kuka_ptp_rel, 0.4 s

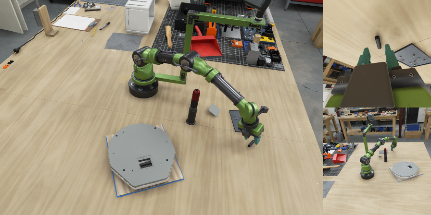R joints -57 63 1 47 2 69 63, 284 577 50, -16 36 -92, -57 -79 -22, 40. Camera 1027 251 896, -71 -10 -70, -18 98 5

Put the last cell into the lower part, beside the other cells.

PTP_REL {A1 -1.26, A2 0.42, A3 -1.41, A4 -0.98, A5 -1.21, A6 0.73, A7 1.39}
GRIP(43.0)
